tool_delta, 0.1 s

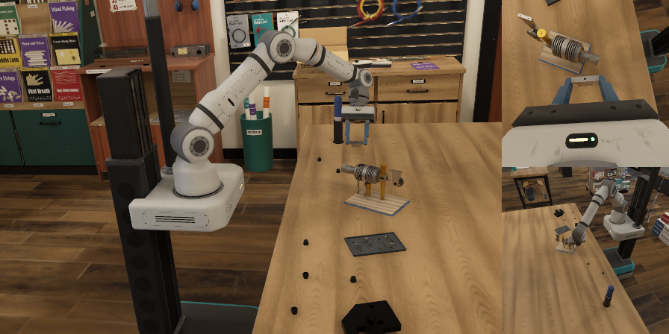R 326 595 1644, -15 83 -53, -96 0 27, 51. Base. Camera 758, -3 38 93, 100 7 0

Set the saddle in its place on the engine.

R526490513521514473490 B500500500
